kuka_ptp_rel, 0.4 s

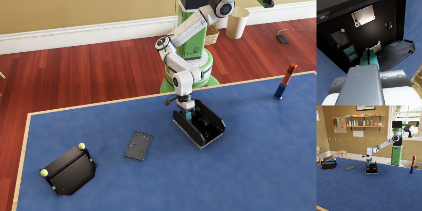R joints 89 57 -87 110 57 -78 -89, 807 -294 805, 42 8 -90, 87 25 43, 8. Torso joints 348. Base. Camera 1539 -594 1819, -64 13 -75, 20 98 0

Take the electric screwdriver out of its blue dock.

PTP_REL {A1 -0.04, A2 0.74, A3 -0.08, A4 0.26, A5 0.56, A6 0.11, A7 0.48}
GRIP(9.1)
SET_torso({t1 39.5})
